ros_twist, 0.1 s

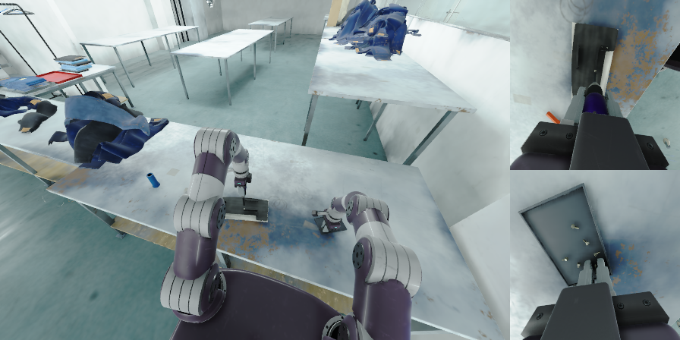R 532 -205 15, 0 0 -100, -94 -35 0, 11. L 504 245 204, 0 -1 -100, -99 -17 0, 37. Base. Camera 22 25 883, 67 22 -71, 31 -95 0

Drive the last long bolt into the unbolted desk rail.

right_twist: {linear: {x: 0.000, y: 0.000, z: 0.000}, angular: {x: 0.00, y: 0.00, z: 0.00}}
right_gripper: {position: 0.011}
left_twist: {linear: {x: 0.000, y: 0.000, z: 0.000}, angular: {x: 0.00, y: 0.00, z: 0.00}}
left_gripper: {position: 0.000}
cmd_vel: {linear: {x: 0.000, y: 0.000}, angular: {z: 0.00}}
